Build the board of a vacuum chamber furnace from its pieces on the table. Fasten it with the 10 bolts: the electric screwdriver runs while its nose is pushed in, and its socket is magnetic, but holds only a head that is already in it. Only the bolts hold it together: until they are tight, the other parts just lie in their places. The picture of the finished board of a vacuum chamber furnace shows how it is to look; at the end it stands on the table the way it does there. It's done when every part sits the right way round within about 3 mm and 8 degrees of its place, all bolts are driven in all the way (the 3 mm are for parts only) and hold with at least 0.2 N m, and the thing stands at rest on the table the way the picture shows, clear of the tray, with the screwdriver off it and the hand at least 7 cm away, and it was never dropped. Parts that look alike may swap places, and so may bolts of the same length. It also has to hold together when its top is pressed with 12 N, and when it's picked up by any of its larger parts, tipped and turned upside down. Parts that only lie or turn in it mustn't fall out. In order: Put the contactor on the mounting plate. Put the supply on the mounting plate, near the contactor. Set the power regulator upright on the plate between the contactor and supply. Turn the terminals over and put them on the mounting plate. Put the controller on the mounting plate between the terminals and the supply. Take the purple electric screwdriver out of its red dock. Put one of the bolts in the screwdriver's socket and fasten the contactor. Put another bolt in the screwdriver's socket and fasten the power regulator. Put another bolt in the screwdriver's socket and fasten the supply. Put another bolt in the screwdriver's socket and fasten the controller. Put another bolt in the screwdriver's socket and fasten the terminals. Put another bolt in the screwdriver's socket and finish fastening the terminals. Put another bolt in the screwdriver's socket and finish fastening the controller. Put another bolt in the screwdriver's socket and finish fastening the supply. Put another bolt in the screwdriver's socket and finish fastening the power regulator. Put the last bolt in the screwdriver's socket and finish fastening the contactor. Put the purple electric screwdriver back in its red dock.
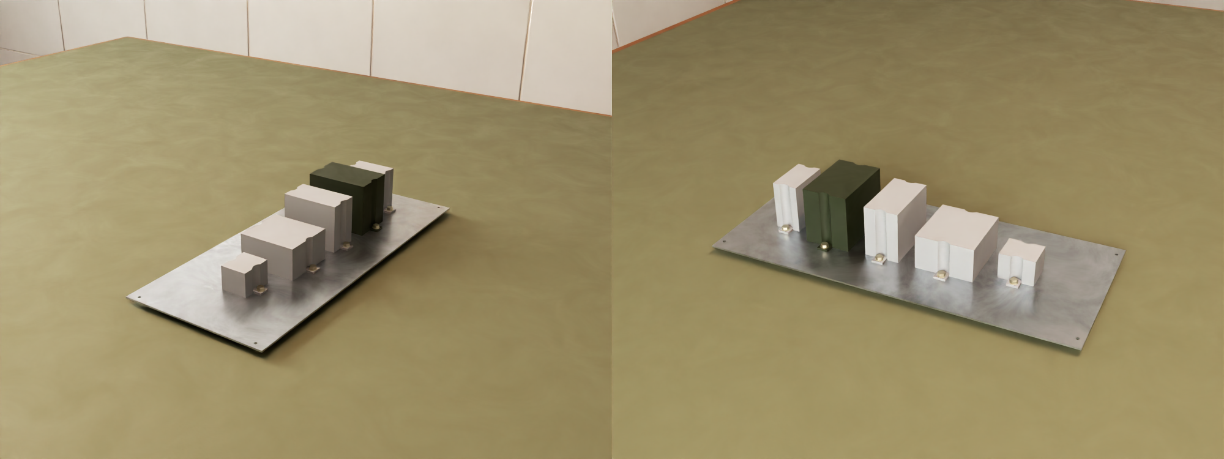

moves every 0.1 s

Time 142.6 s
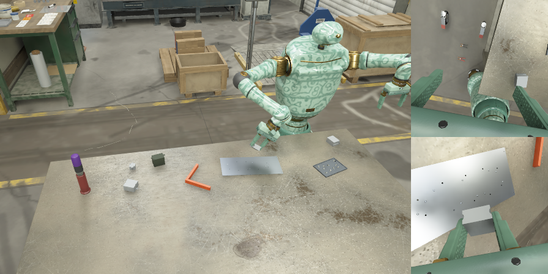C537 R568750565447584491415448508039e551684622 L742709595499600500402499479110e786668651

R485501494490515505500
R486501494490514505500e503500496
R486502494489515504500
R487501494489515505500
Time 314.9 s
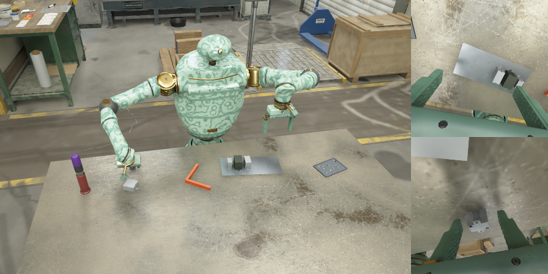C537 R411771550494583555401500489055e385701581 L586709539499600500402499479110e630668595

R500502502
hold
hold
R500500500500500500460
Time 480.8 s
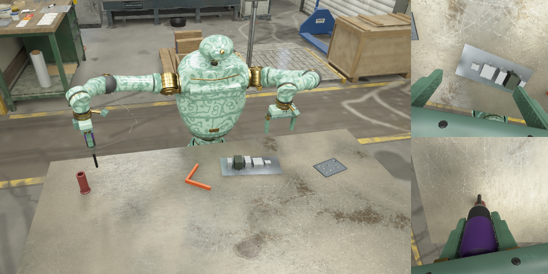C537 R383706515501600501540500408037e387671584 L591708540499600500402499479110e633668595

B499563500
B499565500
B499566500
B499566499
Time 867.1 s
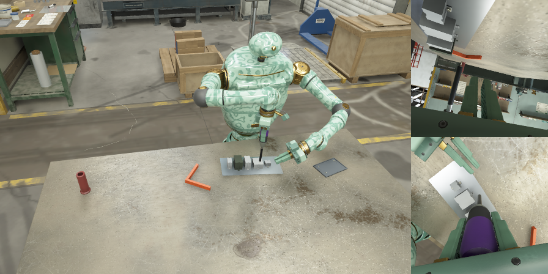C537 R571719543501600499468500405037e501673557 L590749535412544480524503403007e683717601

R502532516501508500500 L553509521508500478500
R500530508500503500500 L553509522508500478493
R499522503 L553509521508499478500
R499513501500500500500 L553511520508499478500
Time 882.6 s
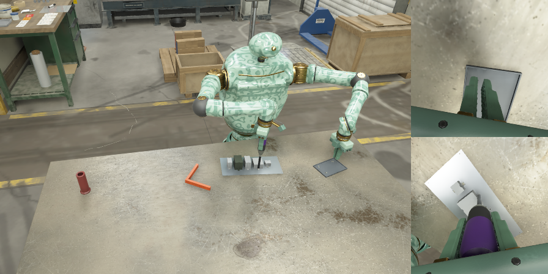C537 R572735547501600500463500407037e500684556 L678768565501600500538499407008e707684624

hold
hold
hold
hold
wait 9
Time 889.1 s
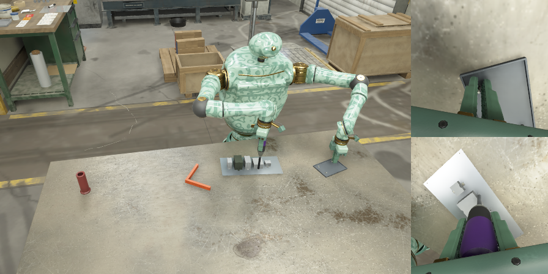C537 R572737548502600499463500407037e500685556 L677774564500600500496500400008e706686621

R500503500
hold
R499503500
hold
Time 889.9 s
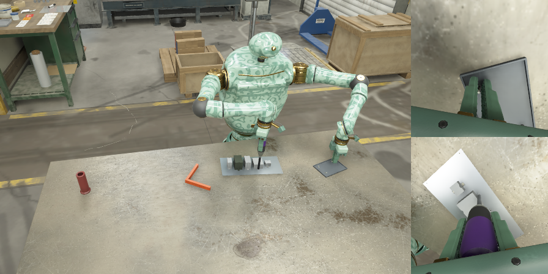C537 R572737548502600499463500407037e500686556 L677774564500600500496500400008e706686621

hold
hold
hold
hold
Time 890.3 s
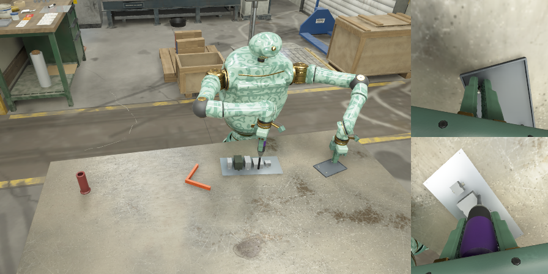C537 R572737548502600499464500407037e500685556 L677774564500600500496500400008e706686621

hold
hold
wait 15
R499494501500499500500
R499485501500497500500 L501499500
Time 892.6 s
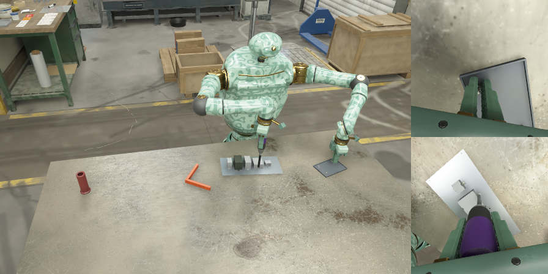C537 R572733548502600499466500406037e500683556 L677774564501600499496499400008e706686621

hold
hold
hold
hold
hold
hold
R500498501501500500500
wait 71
L500501501500500500503
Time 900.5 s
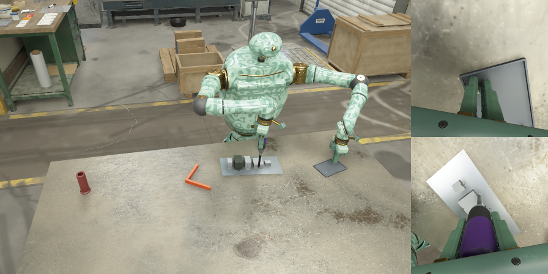C537 R572733548502600499466500406037e500683556 L677774564501600499496500400008e706686621

L500501501500500500503
L500501500500500500496
hold
hold
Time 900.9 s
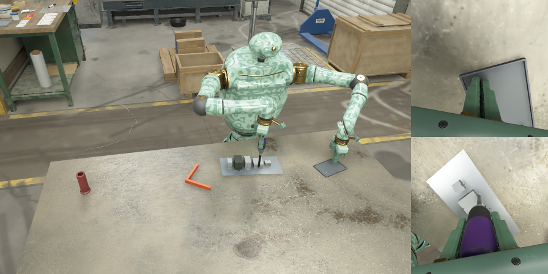C537 R572733548502600499466500406037e500683556 L677774564500600500496500400003e706686621

hold
hold
hold
L500500501499500500495
hold
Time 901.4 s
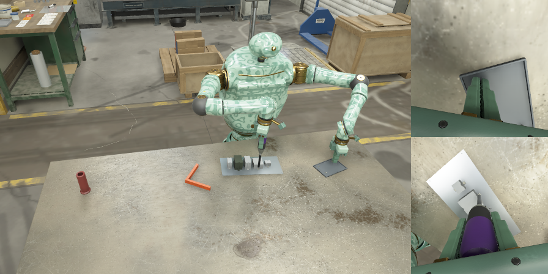C537 R572733548502600499466500406037e500683556 L677774564500600499496499400001e706686622

L500501501500500500500
hold
hold
hold
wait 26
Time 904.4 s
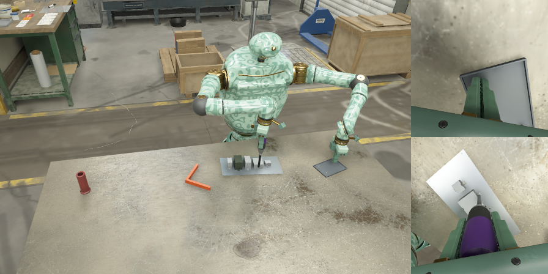C537 R572733548502600499466500406037e500683556 L677774564500600499496499400001e706686622

R499496500 L500498500
R499493499 L499493500
R500483497 L493487498499500502500
R501472496 L484484495499499505500
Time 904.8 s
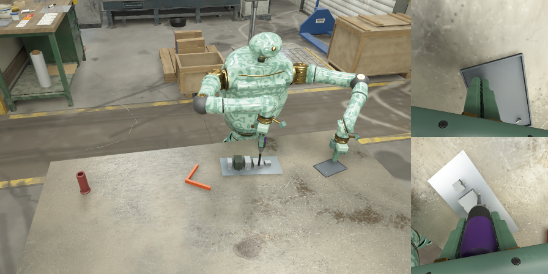C537 R572728547502600500466501406037e500681556 L675771564498600499496499400001e706685622

R501467495499501500500 L471485491498498510500
R500468495499504500500 L457487487497497515500
R498474494500506500500 L449489485496497518500e495505490
R497480493500507500500 L446490484496497519500
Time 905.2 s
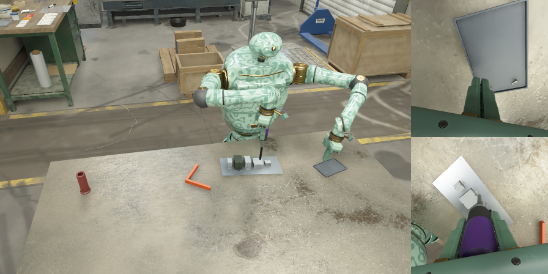C537 R571717544501600500460500408037e501673557 L657766558478597494501494400001e705686619

R497483491500507500500 L446490483496497520500
R498485491500507500500e502495501 L449491485497496520500
R498484491500508500500 L450491484497496520500
R497484491500508500500 L449491483497496520500
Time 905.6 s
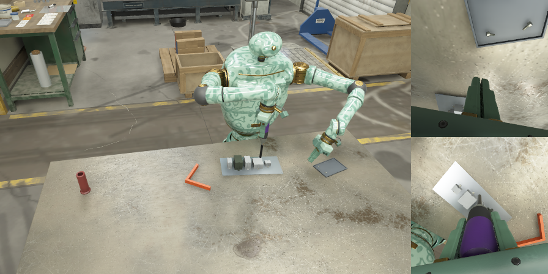C537 R571710540501600500450501413037e501670557 L635763551452587489508492401001e702691614

R496483490499507500500 L447489483497497520500
R496483490500507500500 L447487483497497520500
R498483491500508500500 L446486482497497520500
R498484492500508500500 L447487480498497520500
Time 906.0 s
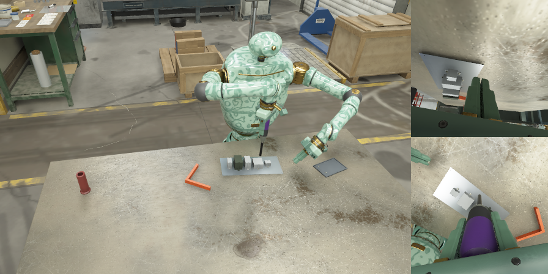C537 R569705536501600500442501419037e502666558 L615759545433573485513492401001e696700607

R498483492499508500500 L446488479498497521500
R498482491499507500500 L446488480498497521500
R498483492500507501500 L447488481498497520500e473529484
R497484492500507500500 L449488481498497520500
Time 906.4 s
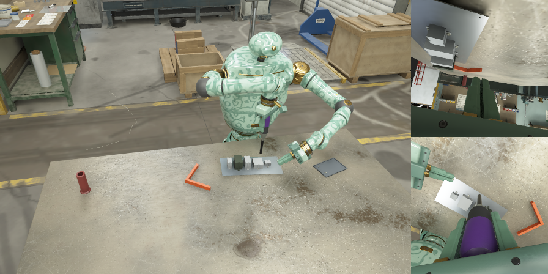C537 R569697532501600500432500426037e504662559 L589753535414547481519496402001e685712600

R497490493500506500500 L450488481498497520500
R498500495499504500500 L452488483498498519500
R500510497 L459490487499498516500
R500516499500501500500 L471493492499498511500
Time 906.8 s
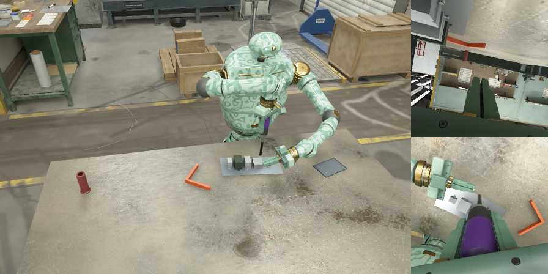C537 R568699530501600499429500430037e504662559 L571749529405525479522500402001e671725596

R500516500 L485495496499499506500
R500511501 L494497499
R500506502 L499499500500500501500
L500500501
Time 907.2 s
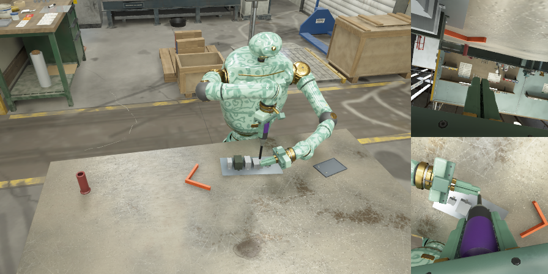C537 R568704530501600499428500430037e504666558 L568748528405521478522500402001e667727595

hold
hold
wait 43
R500499500
R501501499500501500500
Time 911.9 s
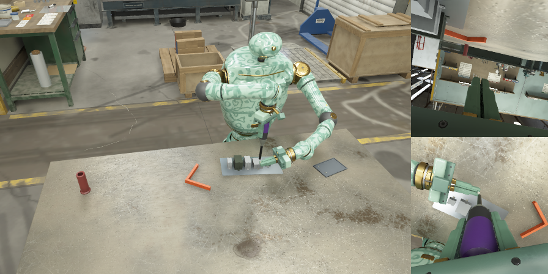C537 R568704530501600499428500430037e504666558 L568748528405521478522500402001e667727595

R502503498500502500500
R502504499500503500500
R502504499
R501503500499501500500
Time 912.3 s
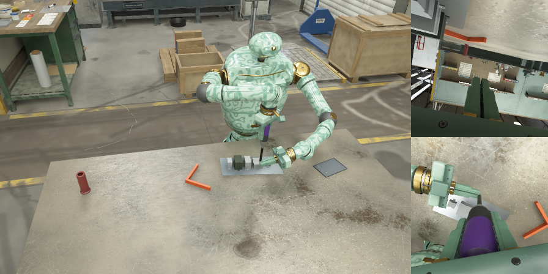C537 R569706529501600500426500433037e504667558 L568748528405521478522500402001e667727595

R501502501
R500501502
R500500500500498500500
R501499499500496500500
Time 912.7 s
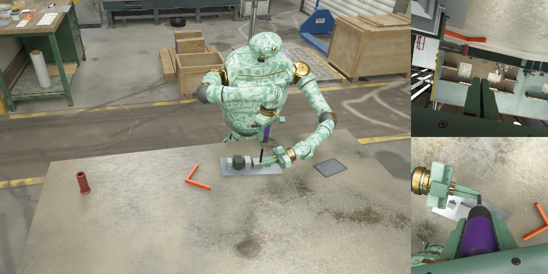C537 R569708528501600499427500432037e504668557 L568748528405521478522500402001e667727595

R502499500500499500500
R502499503500507500500 L500498501
R499499503500505500500
R497499501500495500500
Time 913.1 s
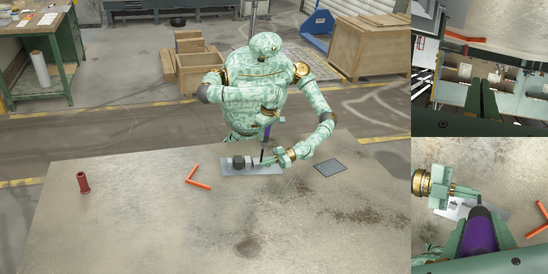C537 R569708529501600499425500434037e505668557 L568748528405522478522500402001e667727595

R498499500500496500500
R501499500500505500500
R502499502500504500500
R500498504500495500500
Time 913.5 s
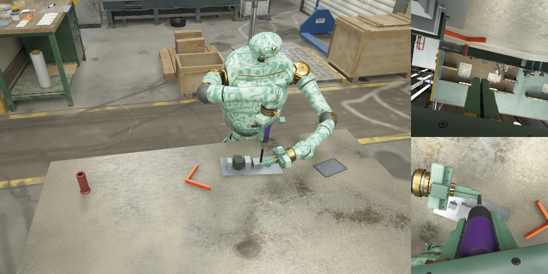C537 R569708529500600499425500434037e505668557 L568748528405521478522500402001e667727595

R498498503500496500500
R498499499500505500500
R499500498501503500500
R500499500500491501500
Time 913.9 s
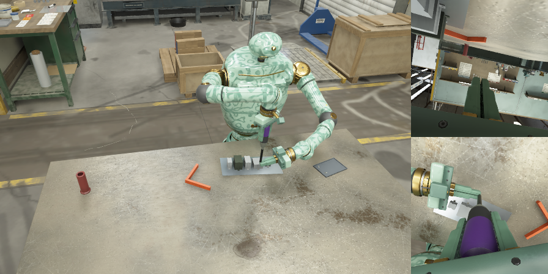C537 R569708528501600500425501434037e504668557 L568748528405521478522500402001e667727595

R501498502499494501500
R501498502499511501500
R500499501500513500500
R500499501500500500500
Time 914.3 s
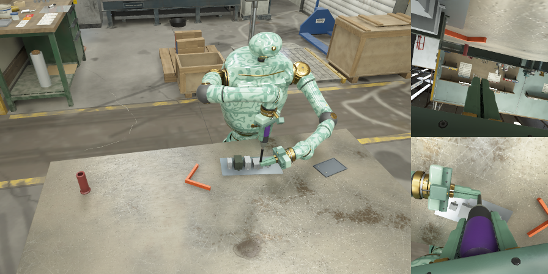C537 R569708529501600499422500438037e505668557 L568748528405521478522500402001e667727595

R500499501500493500500
hold
hold
hold
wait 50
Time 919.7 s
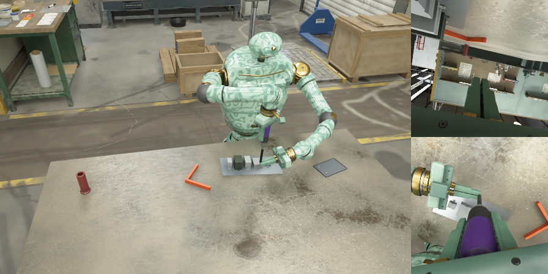C537 R569708529500600499425500433037e505668557 L568748528405521478522500402001e667727595

hold
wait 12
L500499501500500500514
L500499500500500500507
L500500500
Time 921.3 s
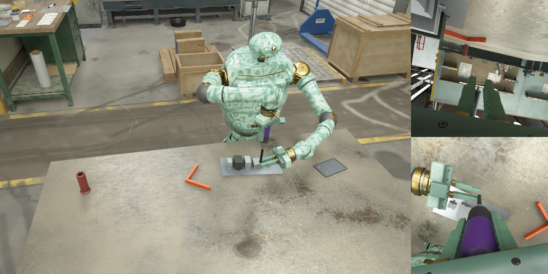C537 R569708529501600500425500433037e505668557 L568748528405521478522500402007e667727595

hold
hold
R500496502 L502499502
R499494502499499500500 L506498503
R496495507499495500500 L514497504503499500500
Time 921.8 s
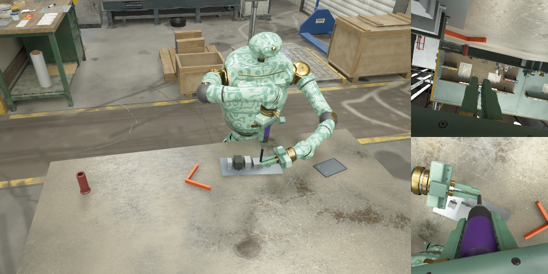C537 R569707529501600499426500433037e504667558 L569748528405521478522500402007e668727596

R491500514500490500500 L521496506508498499500
R485509523500483500500e477511502 L526499506516496497500
R482518530500478500500 L527502505523494496500
R482524531501477500500 L527506505528492495500
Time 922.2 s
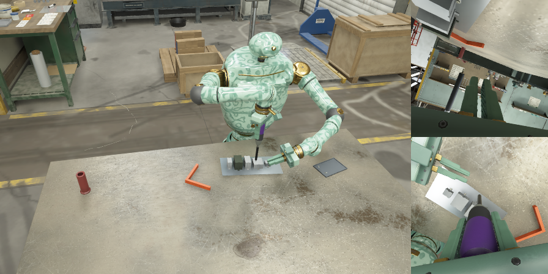C537 R564712537501600498443499418037e496671559 L579748531407529478528520406007e677721598

R485527528501480500500 L527507506530491495500
R489529520501486500500 L527506506530490494500
R492531511501492500500 L527505504530488494493
R496528504501496500500 L527505504529486494500e512468499
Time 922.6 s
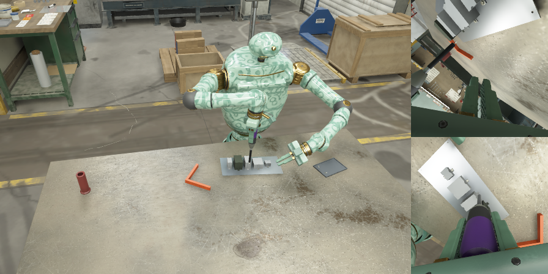C537 R559724545501600499462500408037e488678560 L591750533413546481544554429000e684710598

R499523501 L526506505529485494500
R500514500 L528505505528484493500
R499507501 L528506506528484493500
L528506506526483493500
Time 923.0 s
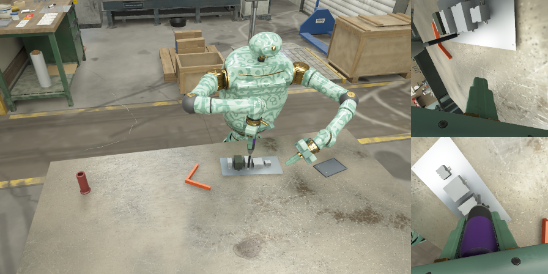C537 R558732546501600500463500407037e488683560 L602753535422561484562571467000e688698598

R499499501 L529506506526481493500
L529505505525480492500
L529505504524479492500
L529504504522478492500
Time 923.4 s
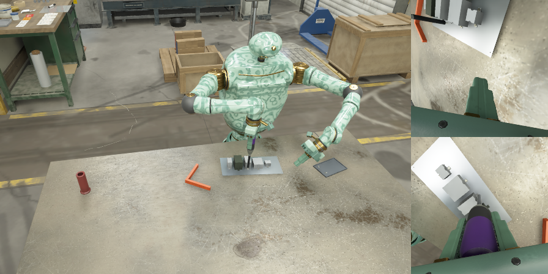C537 R558732546501600500463500407037e487683560 L614755536434574487573567514000e690688599

L529504505522477492500
L529504506521476491500
L529504506520476491500
L528503506519475491500
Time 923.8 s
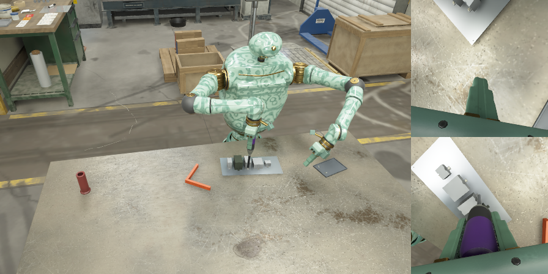C537 R558732546501600500463500407037e487683560 L627757538447585491567548557000e690680600

L527503506518474490500
L528503506517473490500e499489502
L528503505515473490500e502497503
L530504505514472490500e504500503
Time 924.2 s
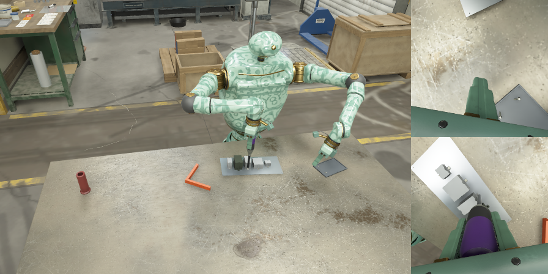C537 R558732546501600500463500407037e487682560 L639758540462593495543522587000e690675601

L529505505513472489500e503501502
L528506505511473489500e503502502
L525506505509475490500e502505502
R500499502 L519511505507481493500
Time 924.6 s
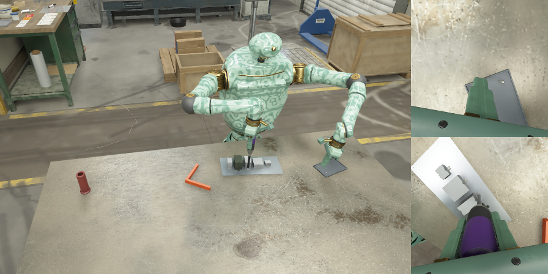C537 R558732546501600500463500407037e487683560 L651762541478598499507503600000e692677602

L512513502504488495500
L505515502502494497500
L501511501
L499506501
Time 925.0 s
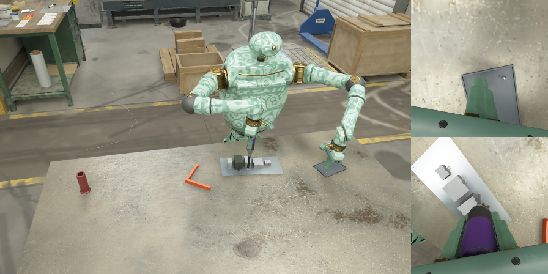C537 R558732546501600500463500407037e487683560 L654767542483598501495499600000e691679601

hold
hold
L500499501
hold
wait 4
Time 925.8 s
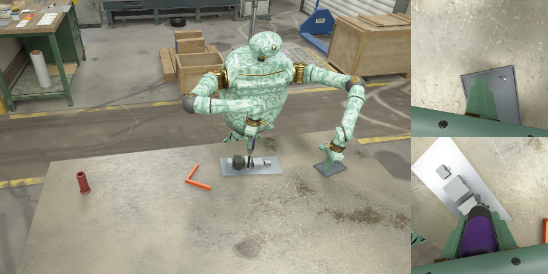C537 R558732546501600500463500407037e487683560 L654768542483599500496499600000e691679601

hold
hold
hold
hold
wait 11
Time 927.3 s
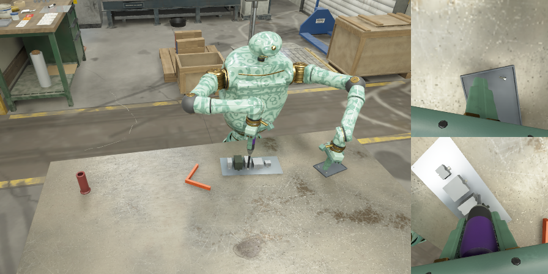C537 R558732546501600500463500407037e487683560 L654768542483598500496499600000e691679601

hold
hold
hold
hold
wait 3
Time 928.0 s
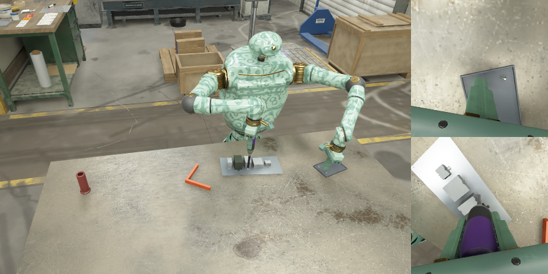C537 R558732546501600500463500407037e487683560 L654768542483598500496499600000e691679601

hold
hold
hold
hold
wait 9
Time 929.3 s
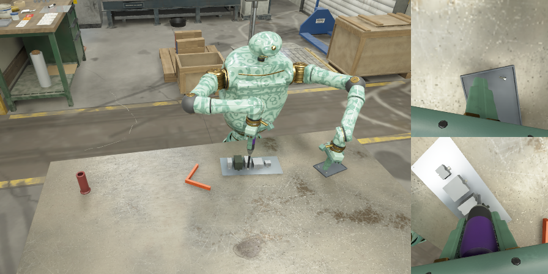C537 R558732546501600500463500407037e487683560 L654768542483598500496499600000e691679601

hold
hold
hold
hold
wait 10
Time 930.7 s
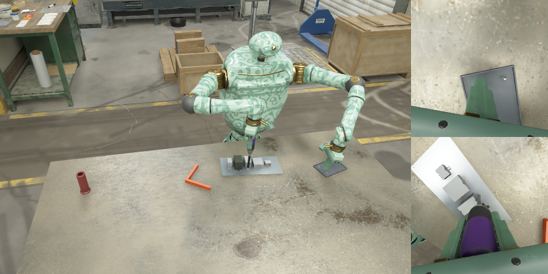C537 R558732546501600500463500407037e487683560 L654768542483598500496499600000e691679601

hold
hold
hold
hold
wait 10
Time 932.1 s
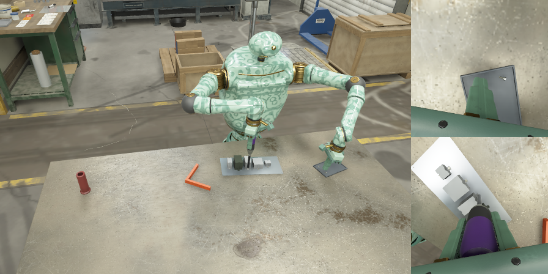C537 R558732546501600500463500407037e487683560 L654768542483598500496499600000e691679601

hold
hold
hold
hold
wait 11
